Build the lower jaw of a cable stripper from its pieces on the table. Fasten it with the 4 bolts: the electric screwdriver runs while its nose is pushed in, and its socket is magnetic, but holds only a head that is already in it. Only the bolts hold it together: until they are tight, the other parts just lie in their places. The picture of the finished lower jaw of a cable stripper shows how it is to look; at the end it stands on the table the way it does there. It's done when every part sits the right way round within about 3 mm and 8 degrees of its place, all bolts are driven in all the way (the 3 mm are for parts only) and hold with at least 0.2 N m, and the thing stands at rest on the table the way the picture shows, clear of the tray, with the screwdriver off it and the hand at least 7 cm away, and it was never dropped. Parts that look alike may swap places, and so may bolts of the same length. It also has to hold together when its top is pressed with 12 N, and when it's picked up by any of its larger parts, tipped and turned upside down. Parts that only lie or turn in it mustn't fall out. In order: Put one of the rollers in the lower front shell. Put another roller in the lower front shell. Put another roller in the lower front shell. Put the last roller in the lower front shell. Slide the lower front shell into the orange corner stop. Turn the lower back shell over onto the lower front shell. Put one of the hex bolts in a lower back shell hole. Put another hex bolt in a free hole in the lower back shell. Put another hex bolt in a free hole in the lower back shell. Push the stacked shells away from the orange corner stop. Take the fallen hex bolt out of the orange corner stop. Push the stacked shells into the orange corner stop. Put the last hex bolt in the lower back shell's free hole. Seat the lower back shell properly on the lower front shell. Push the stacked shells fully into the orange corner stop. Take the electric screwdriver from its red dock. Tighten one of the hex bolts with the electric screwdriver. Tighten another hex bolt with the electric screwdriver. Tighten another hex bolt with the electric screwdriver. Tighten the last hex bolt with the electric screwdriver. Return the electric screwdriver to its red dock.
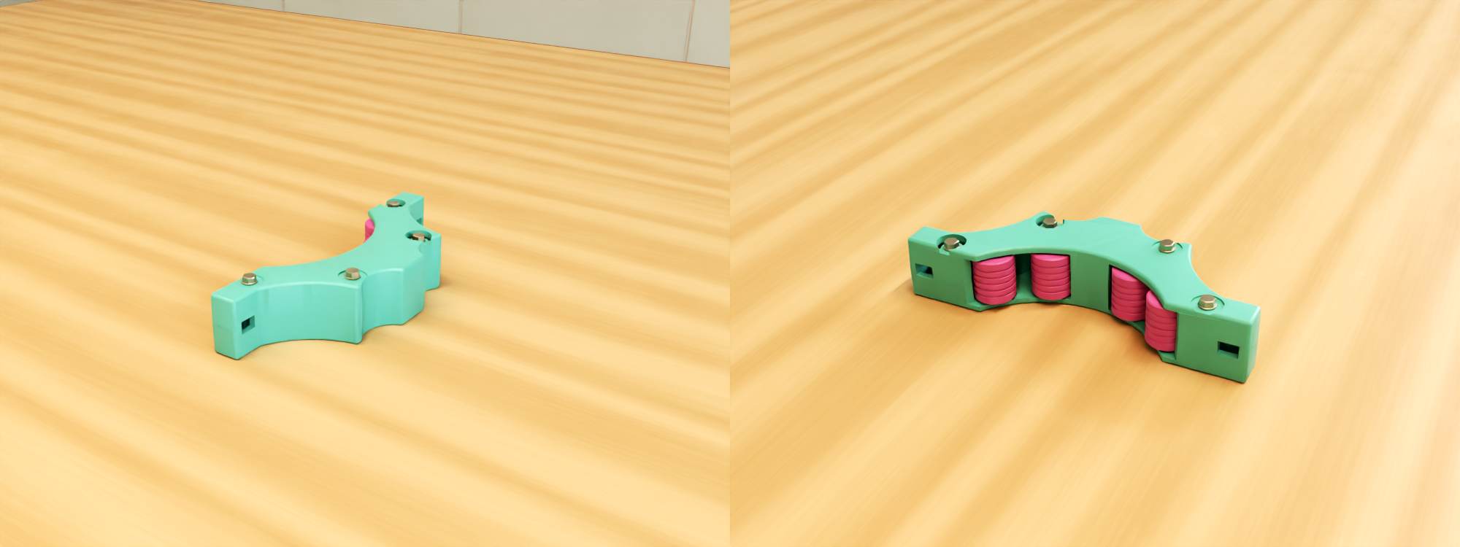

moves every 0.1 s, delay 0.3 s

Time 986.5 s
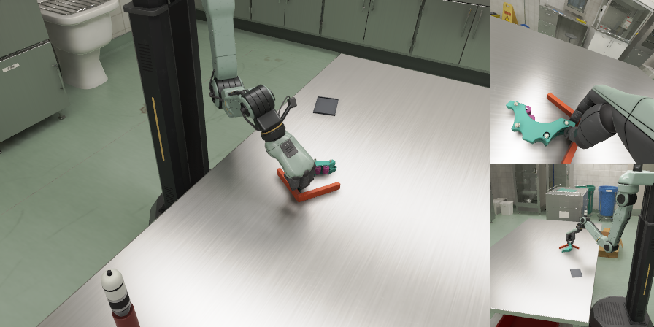C538 R533688466513597520557509419000t520548648i522563649m509553578r486551569e480665552

hold
hold
hold
hold
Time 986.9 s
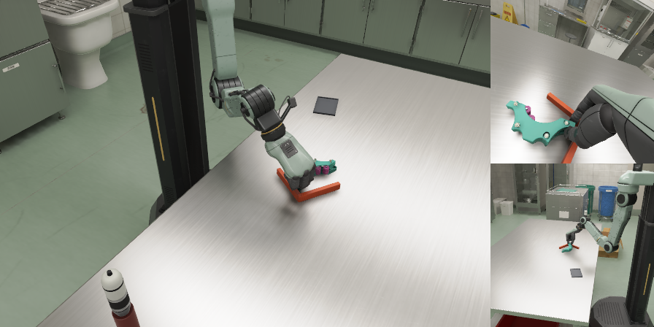C538 R533688466513597520557509419000t520548648i522563649m509553578r486551569e480665552

hold
hold
Ri500498499
hold
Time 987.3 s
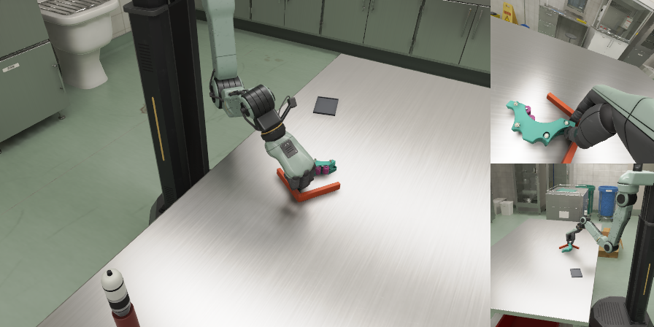C538 R533688466513597520557509419000t520548648i522563649m509553578r486551569e480665552

hold
hold
hold
hold
